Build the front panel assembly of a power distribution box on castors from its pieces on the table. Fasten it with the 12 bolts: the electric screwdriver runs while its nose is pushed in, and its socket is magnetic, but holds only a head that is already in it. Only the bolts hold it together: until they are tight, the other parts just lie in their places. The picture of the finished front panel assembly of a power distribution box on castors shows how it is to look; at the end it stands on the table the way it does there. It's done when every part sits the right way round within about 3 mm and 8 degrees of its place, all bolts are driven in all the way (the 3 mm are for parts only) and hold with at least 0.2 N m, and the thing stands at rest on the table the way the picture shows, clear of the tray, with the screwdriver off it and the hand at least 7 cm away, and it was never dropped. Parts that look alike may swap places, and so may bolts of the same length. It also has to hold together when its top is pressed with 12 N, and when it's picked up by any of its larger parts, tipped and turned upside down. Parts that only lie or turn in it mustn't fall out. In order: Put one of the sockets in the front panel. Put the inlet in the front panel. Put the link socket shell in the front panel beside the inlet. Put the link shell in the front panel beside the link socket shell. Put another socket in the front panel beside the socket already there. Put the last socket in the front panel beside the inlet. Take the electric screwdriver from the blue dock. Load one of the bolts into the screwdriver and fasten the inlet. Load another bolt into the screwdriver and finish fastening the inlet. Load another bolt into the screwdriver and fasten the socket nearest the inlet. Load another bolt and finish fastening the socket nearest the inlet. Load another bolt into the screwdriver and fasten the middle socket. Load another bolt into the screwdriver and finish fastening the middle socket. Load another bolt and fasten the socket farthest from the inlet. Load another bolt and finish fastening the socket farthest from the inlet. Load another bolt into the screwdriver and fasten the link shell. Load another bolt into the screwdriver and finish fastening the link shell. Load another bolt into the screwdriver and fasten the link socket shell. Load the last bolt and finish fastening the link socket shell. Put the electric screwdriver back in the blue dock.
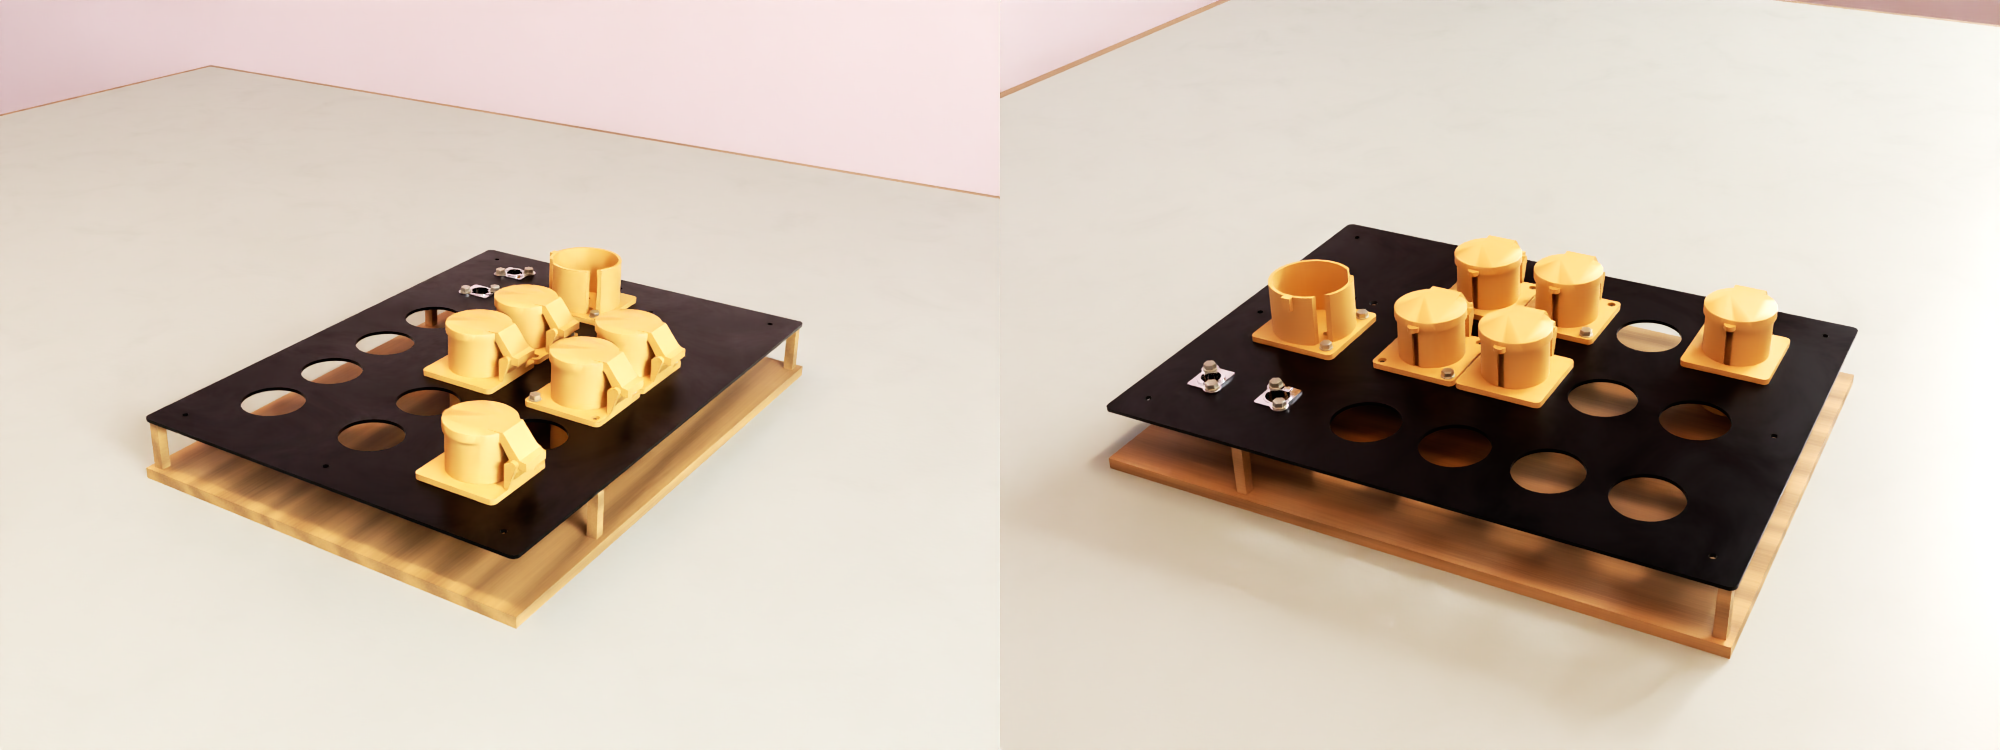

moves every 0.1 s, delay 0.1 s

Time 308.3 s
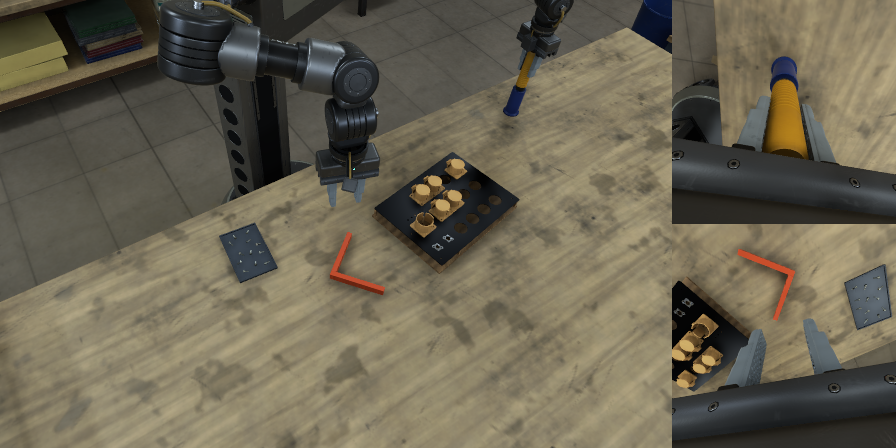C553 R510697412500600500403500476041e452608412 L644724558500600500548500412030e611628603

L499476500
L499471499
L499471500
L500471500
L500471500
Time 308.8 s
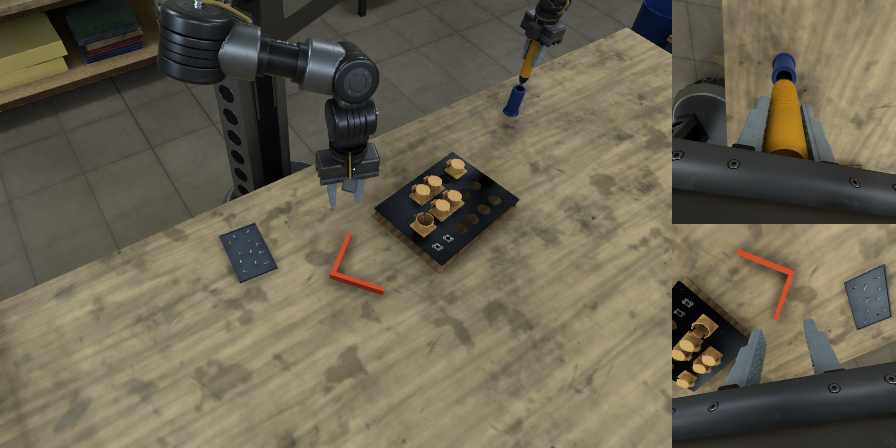C553 R510697412500600500403500476041e453608412 L644714558500600500548500412030e610621604

L500470500
L499469501
L500473500
L499481500
L500490500
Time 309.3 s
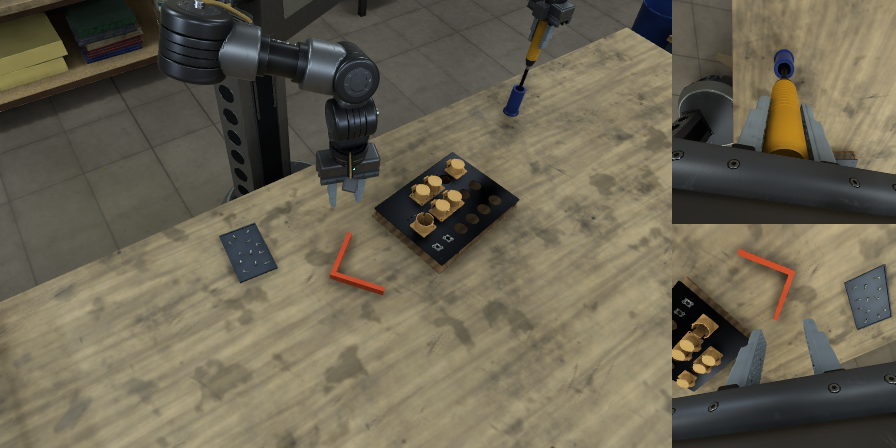C553 R510697412500600500403500476041e453608412 L644700558500600500548500412030e608613605

hold
L500498500
hold
hold
hold
L500499499 B500500498
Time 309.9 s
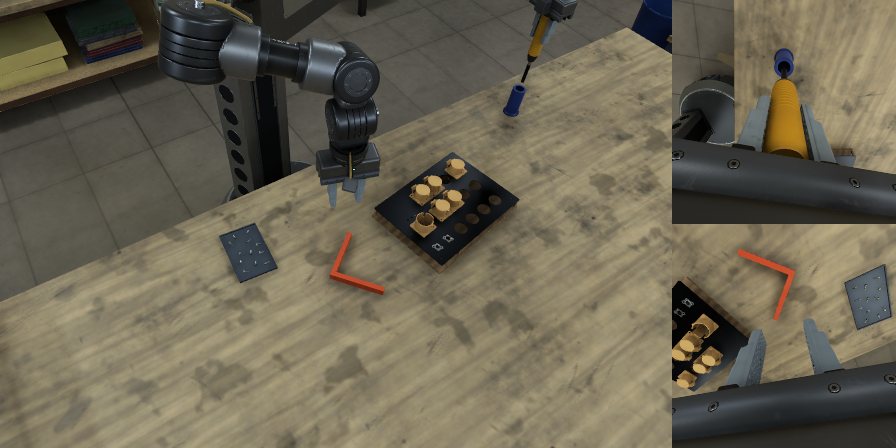C553 R510697412500600500403500476041e453608412 L644697558500600500548500412030e608612605

R496500499500501500500 L500499494500501500500 B500500489
R487500496500503500500 L499499484500502500500 B500500475
R474500492500505500500 L497498470500504500500 B500500461
R465501490500506499500 L494497461501506499500 B500500450
R464501491500506499500 L492497459501507499500 B500500439
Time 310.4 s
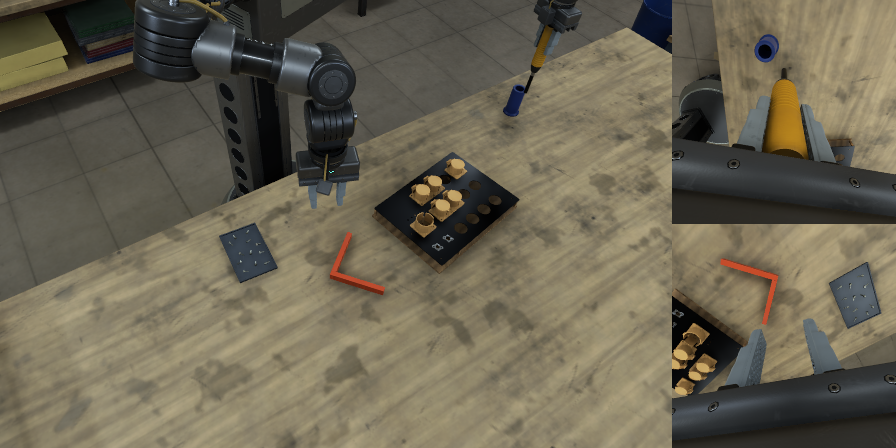C553 R497696409499600500401499486041e439608412 L643698542499600499540500408030e610612591

R467500495500505500500 L491498464500506499500 B500500430
R472499499500505500500 L491498471499504500500 B500500425
R479499502500504500500 L492499480500503500500 B500500423
R486499503 L494499487500503500500e491498485 B500500422
R492499501e495498503 L496499493 B500500424
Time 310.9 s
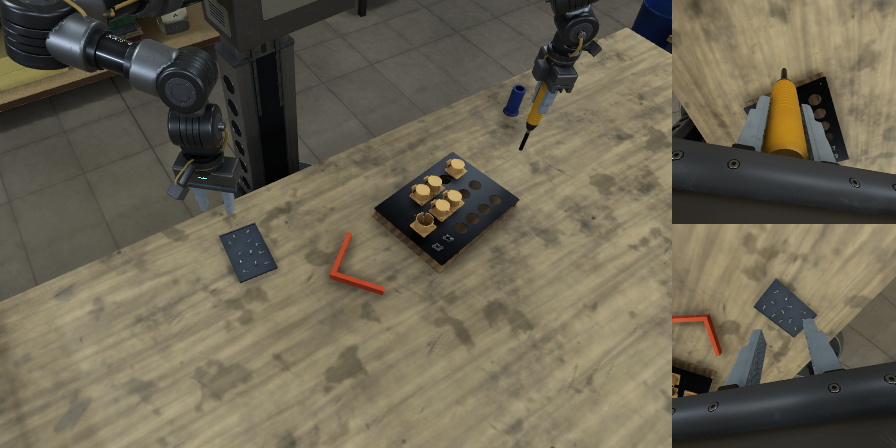C553 R442697407500600500402500520041e387611427 L624697482500600500507500400030e604613539

R499500500 L500498500 B500500429
R507499499500499500500 L504498508500498500500 B500500436
R515499498500498500500 L511499515499497500500 B500500445
R521499495500496500500 L516499520499496500500 B500500456
R526499492500495500500 L520499524500495500500 B500500470
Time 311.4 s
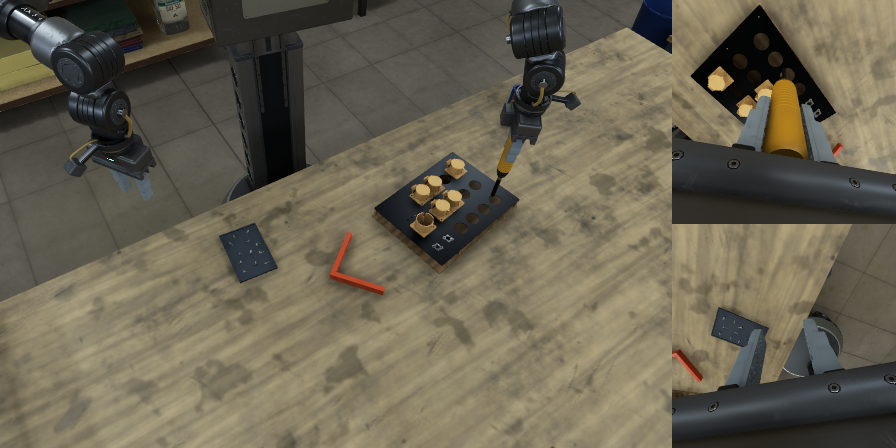C553 R404697416500600500410500543041e357610450 L599697446500600500483500402030e594612506

R531499490500494500500 L524499528500494501500 B500500483
R533499489500494501500 L526500531500494501500
R531499490500495501500 L525500529500495501500
R525499493500496500500 L518499523500496500500
R513500496 L510498514500497500500
